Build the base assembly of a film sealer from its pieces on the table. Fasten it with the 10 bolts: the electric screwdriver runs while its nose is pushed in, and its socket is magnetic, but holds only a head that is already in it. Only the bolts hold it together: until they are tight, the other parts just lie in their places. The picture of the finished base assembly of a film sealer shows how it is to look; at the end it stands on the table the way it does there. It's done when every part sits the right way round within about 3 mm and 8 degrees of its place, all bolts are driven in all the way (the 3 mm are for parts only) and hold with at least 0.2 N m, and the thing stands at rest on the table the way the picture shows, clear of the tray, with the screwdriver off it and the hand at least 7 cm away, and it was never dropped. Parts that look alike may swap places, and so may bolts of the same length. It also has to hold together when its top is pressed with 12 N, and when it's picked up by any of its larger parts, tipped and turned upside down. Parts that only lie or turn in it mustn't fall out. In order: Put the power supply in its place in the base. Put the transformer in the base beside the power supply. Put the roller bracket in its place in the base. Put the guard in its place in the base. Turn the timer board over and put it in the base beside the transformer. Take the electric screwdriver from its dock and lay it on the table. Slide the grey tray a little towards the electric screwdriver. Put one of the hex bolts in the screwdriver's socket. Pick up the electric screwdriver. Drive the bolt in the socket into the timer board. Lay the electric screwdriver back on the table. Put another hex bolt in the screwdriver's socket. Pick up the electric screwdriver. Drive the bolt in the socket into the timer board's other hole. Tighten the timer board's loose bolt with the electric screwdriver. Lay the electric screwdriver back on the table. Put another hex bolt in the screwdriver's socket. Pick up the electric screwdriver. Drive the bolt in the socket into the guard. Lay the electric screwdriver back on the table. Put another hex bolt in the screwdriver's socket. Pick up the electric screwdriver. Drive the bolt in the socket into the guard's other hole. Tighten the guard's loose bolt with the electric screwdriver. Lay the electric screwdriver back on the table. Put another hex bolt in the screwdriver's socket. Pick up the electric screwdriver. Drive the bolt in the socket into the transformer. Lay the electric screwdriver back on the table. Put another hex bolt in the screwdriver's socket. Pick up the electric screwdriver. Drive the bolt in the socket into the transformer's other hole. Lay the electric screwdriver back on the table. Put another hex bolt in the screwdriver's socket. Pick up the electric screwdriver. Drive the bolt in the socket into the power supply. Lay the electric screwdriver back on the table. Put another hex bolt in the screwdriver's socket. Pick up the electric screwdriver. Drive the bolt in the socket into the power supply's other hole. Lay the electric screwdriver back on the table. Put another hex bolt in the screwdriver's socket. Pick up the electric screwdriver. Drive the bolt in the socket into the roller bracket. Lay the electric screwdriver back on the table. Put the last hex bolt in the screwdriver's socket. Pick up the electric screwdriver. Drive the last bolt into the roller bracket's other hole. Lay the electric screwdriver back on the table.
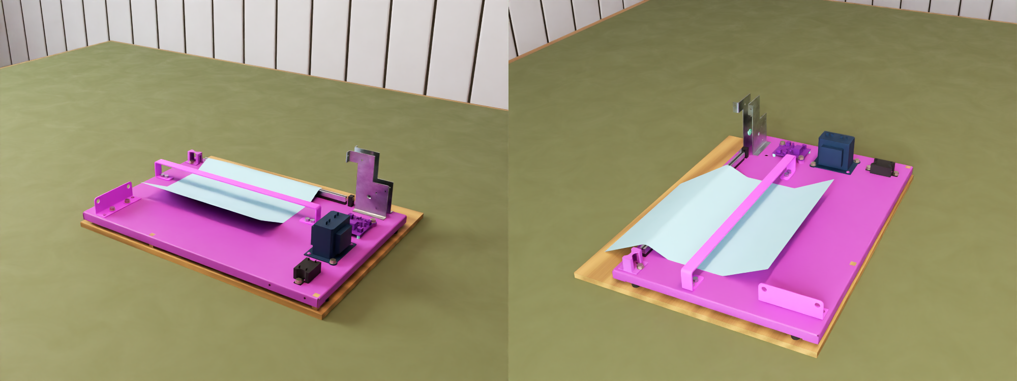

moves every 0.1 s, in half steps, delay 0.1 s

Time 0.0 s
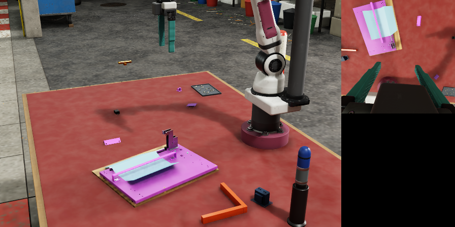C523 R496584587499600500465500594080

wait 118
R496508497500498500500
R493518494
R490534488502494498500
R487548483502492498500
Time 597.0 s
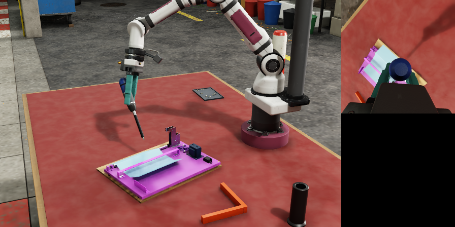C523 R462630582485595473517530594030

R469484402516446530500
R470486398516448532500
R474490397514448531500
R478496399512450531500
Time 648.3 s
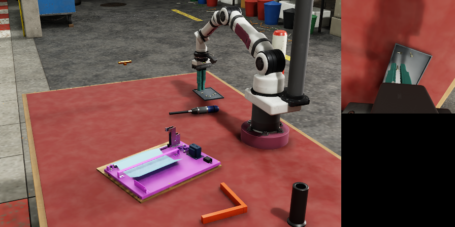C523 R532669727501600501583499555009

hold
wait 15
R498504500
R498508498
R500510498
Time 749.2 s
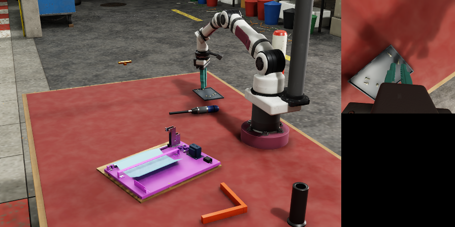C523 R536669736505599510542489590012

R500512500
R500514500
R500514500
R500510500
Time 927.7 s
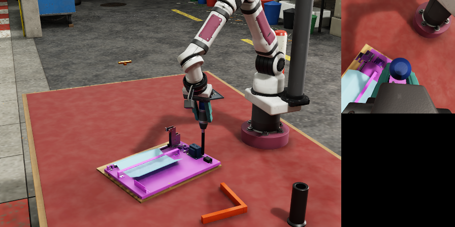C523 R525636564519588543592500460030

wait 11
R498498502
R497500504
R497500504
R498500502
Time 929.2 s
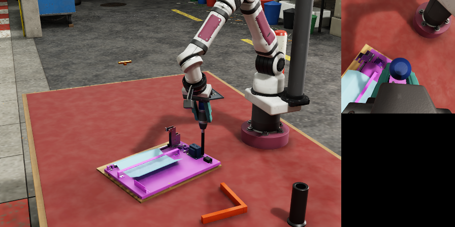C523 R524636564520588542592499460030

R498500502
R498502502
hold
R500500500
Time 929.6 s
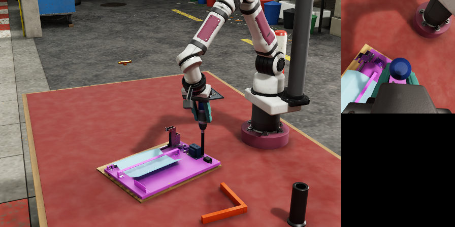C523 R524636564520588542592498460030

hold
hold
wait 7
R500500500
hold
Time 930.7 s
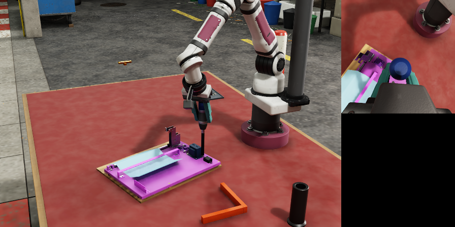C523 R524636564520588542592499460030

R500500498
hold
R500500498
hold
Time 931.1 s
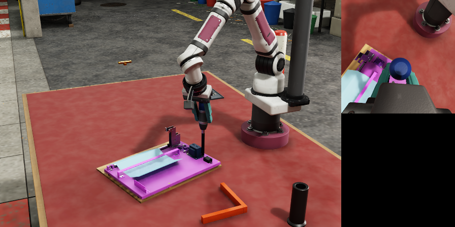C523 R525637564520588543592499460030

R502498498
hold
R502498500
hold
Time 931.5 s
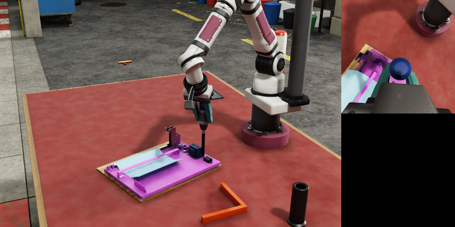C523 R525637564519588543592500460030

R500500502
hold
R498500502
hold
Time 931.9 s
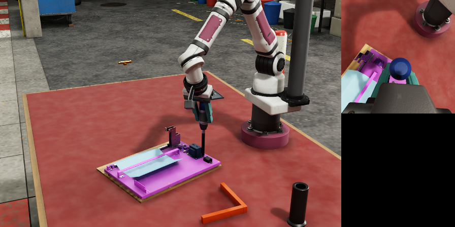C523 R525637564519588543592500460030

R498500502
R498500502
hold
R498500502
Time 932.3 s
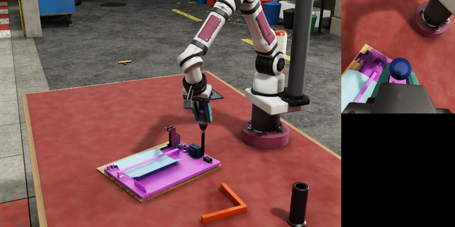C523 R525637564520588542592499460030

R498500500
hold
R500500498
R502500500
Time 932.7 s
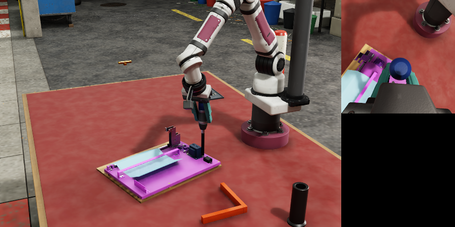C523 R524637564520588543592499460030

hold
hold
hold
hold
hold
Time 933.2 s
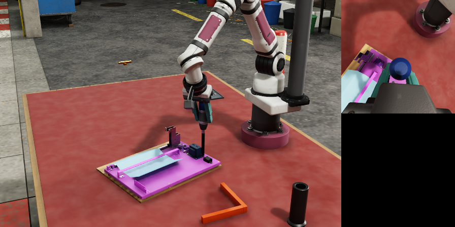C523 R525637564519588543592499460030

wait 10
R500498500
R500496500
R502494498
hold
hold
R500500500
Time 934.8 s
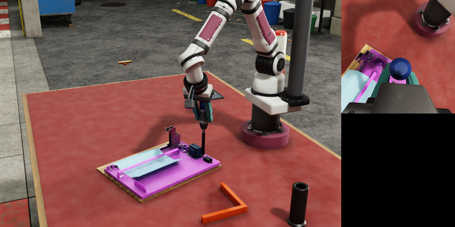C523 R525636564519588543592500460030

R500502500
hold
R500500498
hold
hold
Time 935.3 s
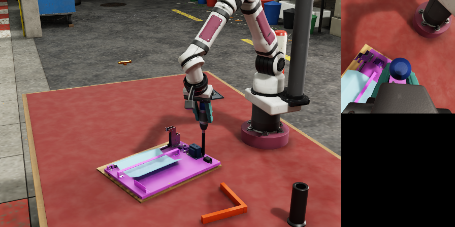C523 R525636564519588543592500460030

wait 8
R500498502
R498498502
R498498502
R498498502
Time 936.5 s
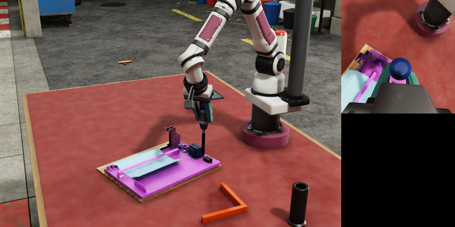C523 R525636564519588543592500460030

R498498502
R498498502
R498498502
hold
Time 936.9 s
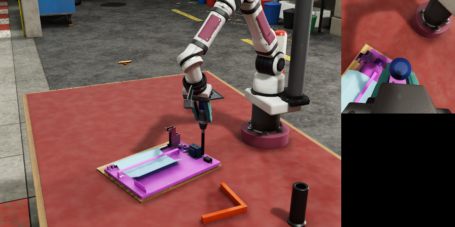C523 R525636564519588542592499460030

R496500499
R496500497
hold
R500500498
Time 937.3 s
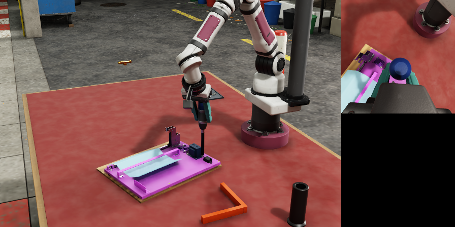C523 R524636564520588543591499460030

R500500498
R500500498
hold
R502500500
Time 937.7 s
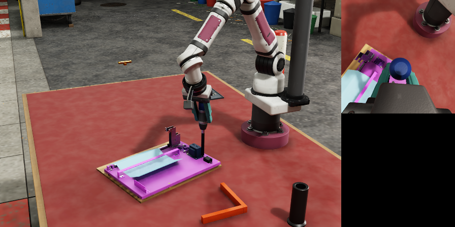C523 R525636564519588543592499460030

hold
hold
R500500502
hold
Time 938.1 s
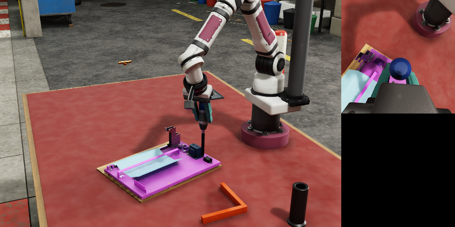C523 R525636564519588543592500460030

R500500502
R498500502
hold
hold
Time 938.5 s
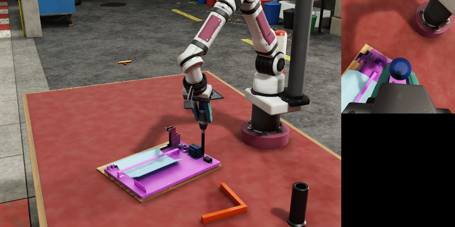C523 R525636564520588542592499460030

hold
R500498500
hold
hold
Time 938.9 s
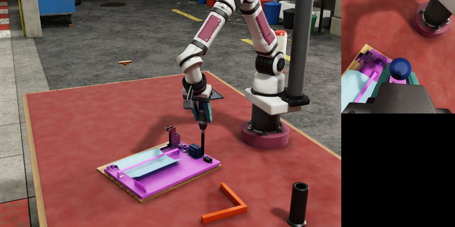C523 R525636564519588543592499460030

R500500500
hold
hold
R500498500
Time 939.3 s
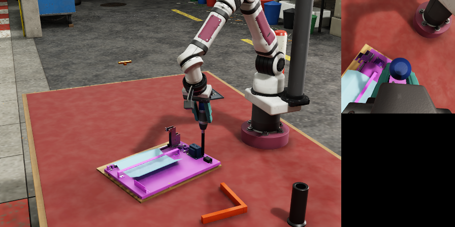C523 R525636564519588543592499460030

hold
hold
hold
R500498500502500500500
hold
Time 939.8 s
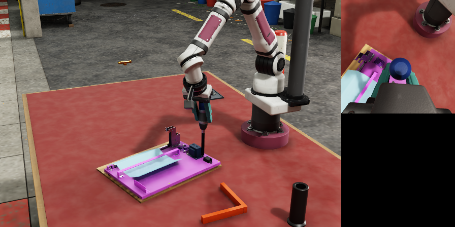C523 R525636564519588543592500460030

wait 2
R498496500
hold
R498496498
R499498496
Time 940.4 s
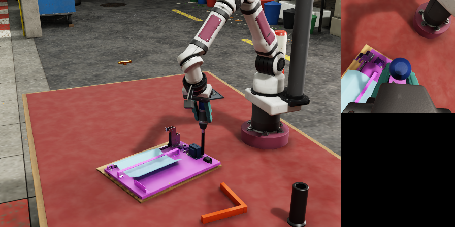C523 R525636564519588543592499460030

hold
R498500500
R498502500
R498502500
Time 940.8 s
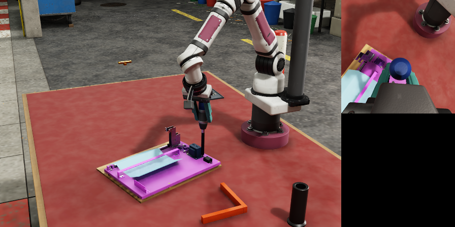C523 R524636564520588544592499460030

hold
hold
hold
hold
hold
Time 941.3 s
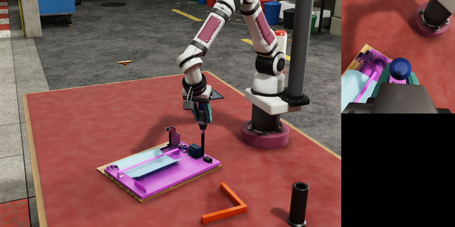C523 R524636564520588544592499460030

hold
hold
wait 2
R500498500
hold
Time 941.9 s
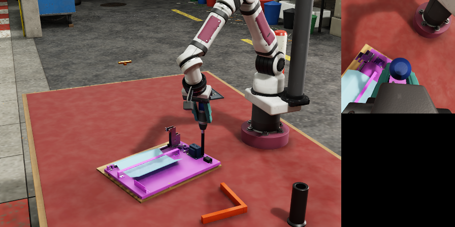C523 R524636564520588544592499460030

R502498500
R502498502500500502500
R502498502
R502498502
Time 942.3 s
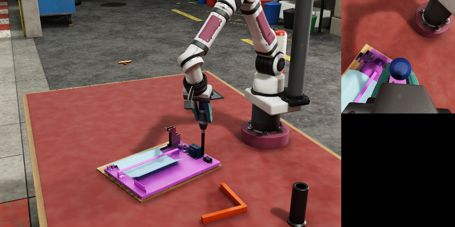C523 R525636564519588543592500460030

R502498502
R501500504
hold
R497498504
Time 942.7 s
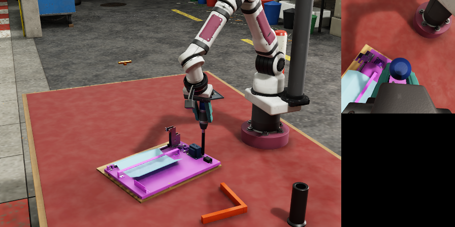C523 R525636564519589543592500460030

R496498501
hold
R498500498
hold
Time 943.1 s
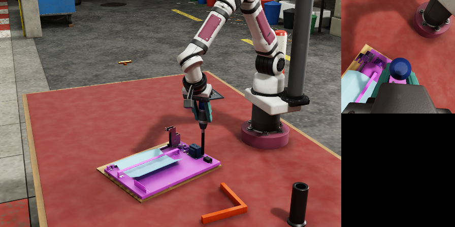C523 R525636564519588543592499460030

R498500498
hold
R498498498
hold
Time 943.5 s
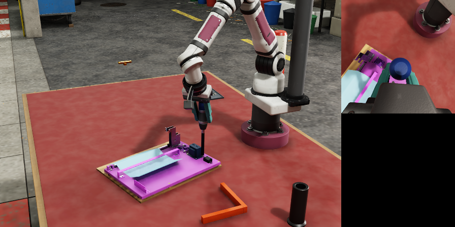C523 R525636564519588543592500460030

hold
hold
R500498502
R502498502
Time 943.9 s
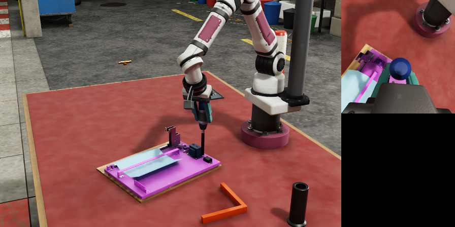C523 R525636564519588543592500460030

R502500502
R502500502
hold
hold
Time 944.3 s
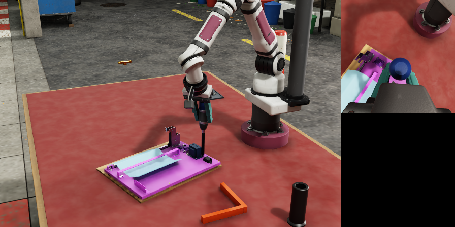C523 R525636564519588543592500460030

R498498500
hold
hold
hold
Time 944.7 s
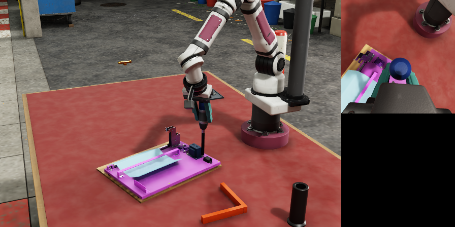C523 R525636564519588543592500460030

hold
hold
hold
hold
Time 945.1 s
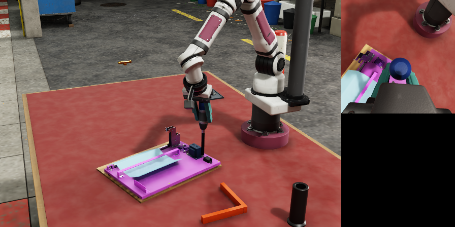C523 R525636564519588543592500460030

hold
hold
hold
hold
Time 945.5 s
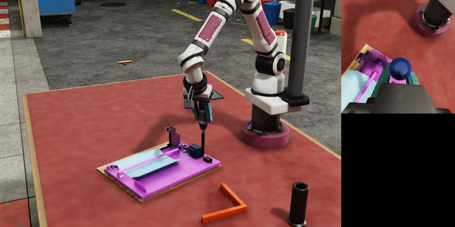C523 R525636564519588543592500460030

hold
R500496500
R500496502
hold
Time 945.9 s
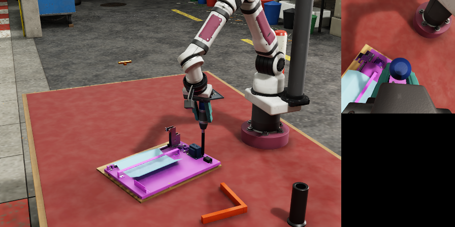C523 R525636564519588543592500460030

R502498502
R502500502
R500502500
R500502500
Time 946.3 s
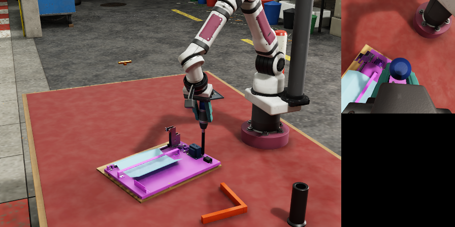C523 R525636564519588543592500460030

hold
hold
R500500502
hold
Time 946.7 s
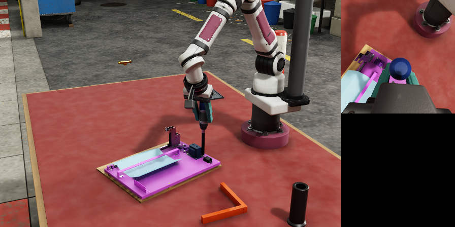C523 R525636564519588543592500460030

hold
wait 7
R498500502
hold
R496500499
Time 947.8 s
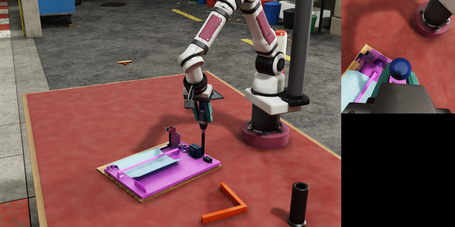C523 R525636564519589542592499460030

hold
R498500498
R498500498
R499500496
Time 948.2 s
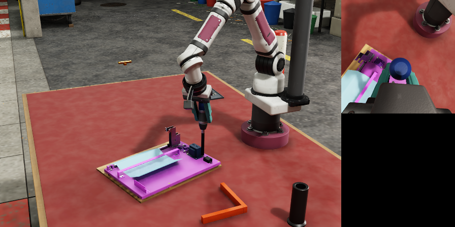C523 R525636564519588543592500460030

hold
R500500498
hold
R502500500
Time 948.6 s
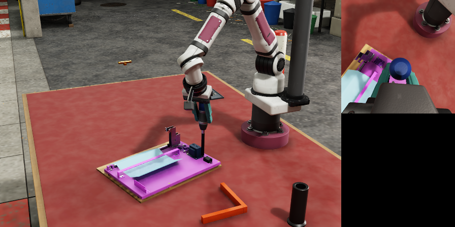C523 R525636564519588544592500460030

R502498502
hold
R502498502
hold
